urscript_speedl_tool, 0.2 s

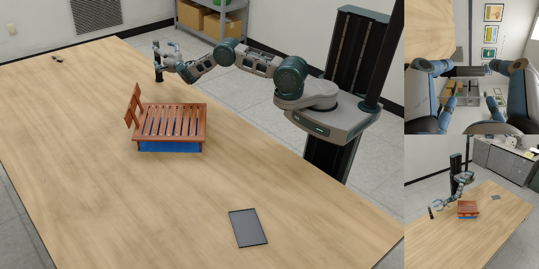R -197 794 1712, -53 0 85, 59 -71 37, 98, tips 0 -59 157, 58 0 158, 0 58 158, -58 0 158. Base. Camera 1746, 0 61 79, 100 0 0

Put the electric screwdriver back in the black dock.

speedl(in_tool([0.073, 0.076, -0.083, 0.00, 0.00, 0.00]), a=5)
rq_move(96)
set_thumb([0.000, 0.000, 0.000])
set_index([0.000, 0.000, 0.000])
set_middle([0.000, 0.000, 0.000])
set_ring([0.000, 0.000, 0.000])
set_base([0.000, 0.000, 0.00])
